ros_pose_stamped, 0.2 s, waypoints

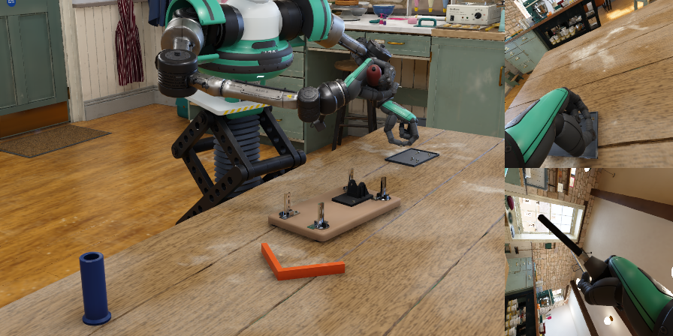R 659 -65 292, 76 63 -16, -39 63 67, 0, tips 36 62 103, 20 36 70, 5 35 71, -9 31 68, -22 29 67. L 450 215 49, 16 -17 -97, -87 -49 -5, 0, tips 18 -40 105, 19 -54 107, 7 -44 67, -10 -41 60, -21 -40 54. Base. Camera 1612 -1290 594, -73 60 -31, 64 77 -1
right_pose: {position: {x: 0.6588, y: -0.0647, z: 0.2922}, orientation: {x: 0.019, y: 0.760, z: 0.427, w: 0.489}}
right_gripper: {position: 0.0000}
right_thumb: {thumb_x: 0.0355, thumb_y: 0.0623, thumb_z: 0.1032}
right_index: {index_x: 0.0197, index_y: 0.0356, index_z: 0.0700}
right_middle: {middle_x: 0.0054, middle_y: 0.0352, middle_z: 0.0707}
right_ring: {ring_x: -0.0090, ring_y: 0.0311, ring_z: 0.0683}
right_little: {little_x: -0.0217, little_y: 0.0293, little_z: 0.0668}
left_pose: {position: {x: 0.4502, y: 0.2150, z: 0.0493}, orientation: {x: 0.857, y: -0.502, z: 0.112, w: 0.035}}
left_gripper: {position: 0.0000}
left_thumb: {thumb_x: 0.0177, thumb_y: -0.0404, thumb_z: 0.1053}
left_index: {index_x: 0.0190, index_y: -0.0536, index_z: 0.1070}
left_middle: {middle_x: 0.0066, middle_y: -0.0440, middle_z: 0.0667}
left_ring: {ring_x: -0.0101, ring_y: -0.0414, ring_z: 0.0600}
left_little: {little_x: -0.0213, little_y: -0.0404, little_z: 0.0543}
base: {forward: 0.0000, left: 0.0000, turn_left: 0.000}

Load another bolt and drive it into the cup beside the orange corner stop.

right_pose: {position: {x: 0.6582, y: -0.0648, z: 0.2927}, orientation: {x: 0.019, y: 0.762, z: 0.426, w: 0.487}}
right_thumb: {thumb_x: 0.0342, thumb_y: 0.0647, thumb_z: 0.1020}
right_index: {index_x: 0.0194, index_y: 0.0456, index_z: 0.0590}
right_middle: {middle_x: 0.0044, middle_y: 0.0413, middle_z: 0.0527}
right_ring: {ring_x: -0.0093, ring_y: 0.0394, ring_z: 0.0471}
right_little: {little_x: -0.0212, little_y: 0.0390, little_z: 0.0442}
left_pose: {position: {x: 0.4888, y: 0.1527, z: 0.0848}, orientation: {x: 0.834, y: -0.441, z: 0.320, w: 0.091}}
left_gripper: {position: 0.0012}
left_thumb: {thumb_x: 0.0179, thumb_y: -0.0416, thumb_z: 0.1045}
left_index: {index_x: 0.0190, index_y: -0.0517, index_z: 0.1057}
left_middle: {middle_x: 0.0065, middle_y: -0.0442, middle_z: 0.0661}
left_little: {little_x: -0.0217, little_y: -0.0404, little_z: 0.0534}
base: {forward: 0.0000, left: 0.0002, turn_left: 0.000}
